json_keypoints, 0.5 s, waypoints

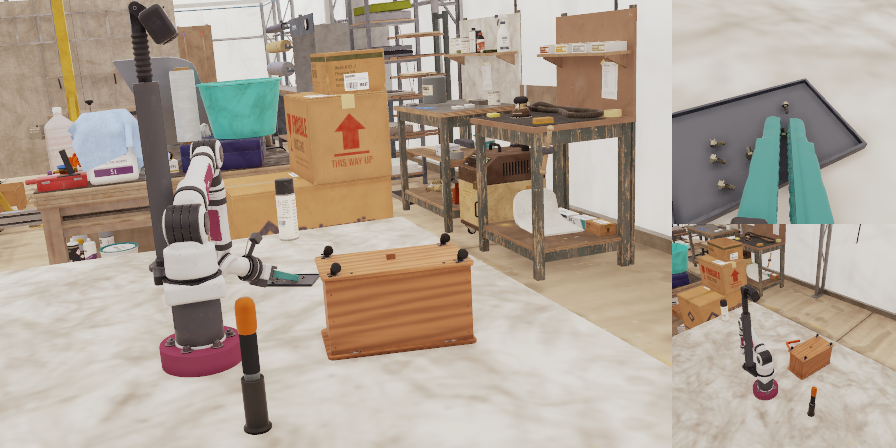R 281 437 17, 78 48 -41, 52 -85 0, 6. Camera -60 -1504 608, 23 95 -22, 96 -25 -8
{"arm": {"points": [187.5, 379.7, 65.8, 274.0, 448.1, 16.9, 287.7, 425.9, 16.9]}}

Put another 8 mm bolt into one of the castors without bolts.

{"arm": {"points": [203.8, 361.4, 142.7, 314.6, 393.3, 107.7, 316.6, 373.7, 102.2]}}
